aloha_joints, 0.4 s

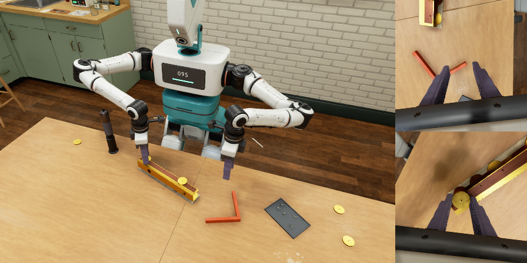R joints 101 25 -105 105 -83 77 -41, 412 -71 71, -2 1 -100, 88 47 -1, 38. L joints 78 60 -64 110 -91 106 -41, 423 298 143, 0 0 -100, -100 0 0, 50. Torso joints 282. Base. Camera 1102 401 895, -73 -25 -64, -34 94 2
[1.355, 1.051, -1.120, 1.927, -1.584, 1.851, -0.724, 0.39, 1.755, 0.438, -1.839, 1.834, -1.441, 1.336, -0.710, 0.29, 0.282, 0.000, 0.000, 0.000]

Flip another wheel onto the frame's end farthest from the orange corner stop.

[1.355, 1.051, -1.120, 1.927, -1.584, 1.852, -0.724, 0.39, 1.752, 0.441, -1.841, 1.837, -1.445, 1.333, -0.709, 0.40, 0.282, 0.000, 0.000, 0.000]
